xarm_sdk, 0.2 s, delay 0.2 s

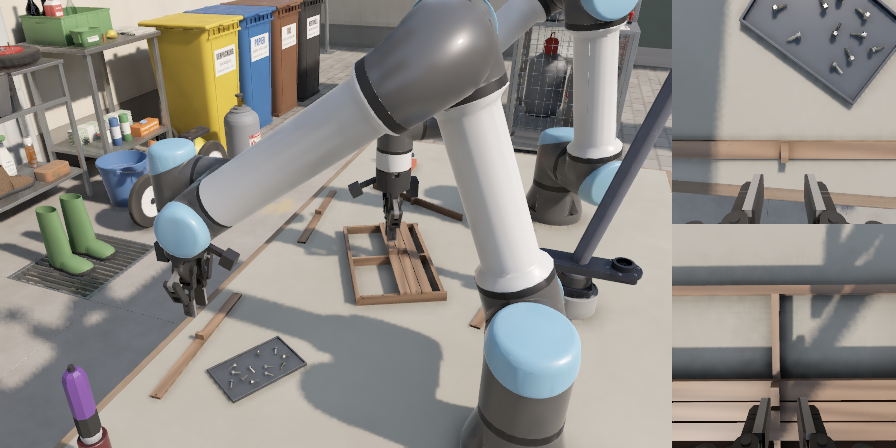R 388 -32 848, 0 1 -100, 44 -90 0, 20. L 638 362 854, 0 0 -100, -9 100 0, 30. Camera 72 1046 1454, 34 -82 -47, -93 -38 -2
right.set_servo_cartesian([387.9, -32.2, 847.9, -179.8, -0.4, 25.9])
right.set_gripper_position(199)
left.set_servo_cartesian([637.6, 362.4, 854.3, 180.0, -0.2, -175.0])
left.set_gripper_position(302)

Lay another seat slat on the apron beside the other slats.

right.set_servo_cartesian([455.8, -77.3, 884.8, -179.7, -0.1, 21.0])
right.set_gripper_position(255)
